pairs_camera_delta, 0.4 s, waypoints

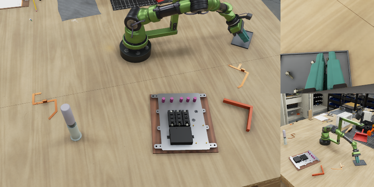R 582 -301 1489, 66 60 45, -31 76 -57, 9. Camera 1033, 0 -61 -79

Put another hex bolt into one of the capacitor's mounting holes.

position x=+0 y=+7 z=+8 rotation rx=-0.1 ry=+4.0 rz=+5.3 grip=-1
